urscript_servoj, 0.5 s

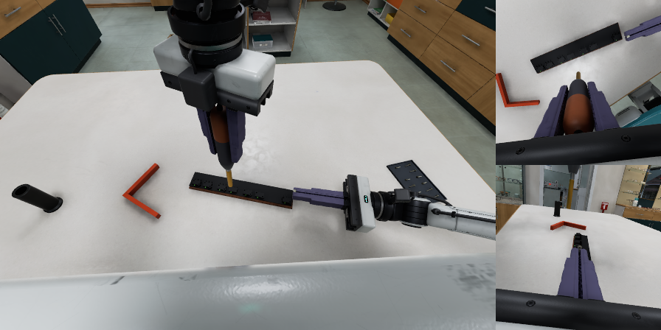R joints 37 75 -88 108 11 43 -148, 342 -142 79, 26 96 -11, 97 -26 0, 2. L joints 112 19 -90 107 -67 92 60, 352 24 260, -1 1 -100, -48 -88 -1, 32. Torso joints 326. Base. Camera 141 -4 523, 56 -3 -83, -5 -100 0
servoj([0.6408, 1.3129, -1.5376, 1.8851, 0.1858, 0.7579, -2.5788]) # right
rq_move(252) # right
servoj([1.9627, 0.3254, -1.5627, 1.8637, -1.1692, 1.6009, 1.0465]) # left
rq_move(191) # left
set_torso([0.326])
set_base([0.000, 0.000, 0.0000])

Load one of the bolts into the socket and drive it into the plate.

servoj([0.6401, 1.3131, -1.5375, 1.8847, 0.1862, 0.7591, -2.5797]) # right
rq_move(255) # right
servoj([1.9873, -0.0480, -1.5785, 1.5410, -1.1580, 1.5544, 1.3317]) # left
rq_move(211) # left
set_base([0.000, 0.000, 0.0001])
